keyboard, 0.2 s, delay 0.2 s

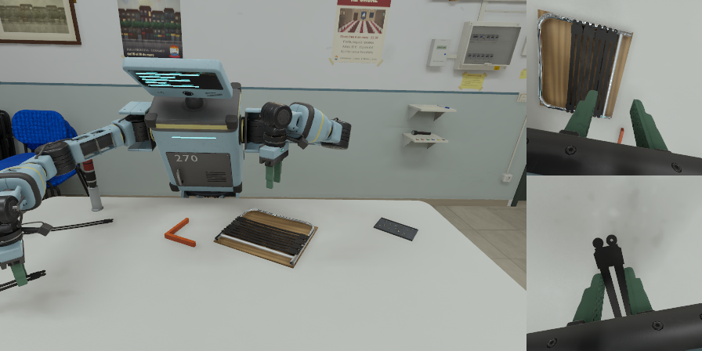R -644 585 656, 0 100 1, 61 1 -79, 27. L 40 379 870, 0 100 0, -46 0 -89, 44. Base. Camera 654, 1 38 92, 100 -2 0

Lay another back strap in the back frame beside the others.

R> x10 B -12 17 0.2
